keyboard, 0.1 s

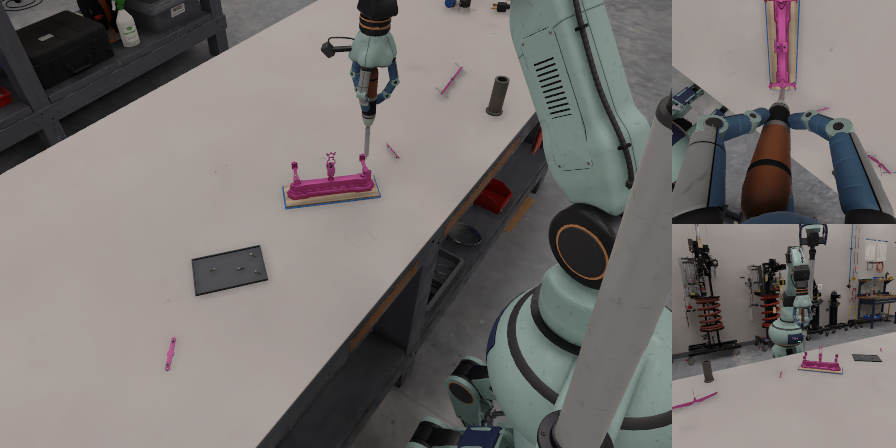R 67 592 922, -2 100 -3, 35 3 93, 22, tips 0 -27 145, 12 6 142, -14 7 142. Base. Camera 836, 0 73 69, 100 1 0

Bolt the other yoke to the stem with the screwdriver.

> f2 x15 thumb 0 0 1
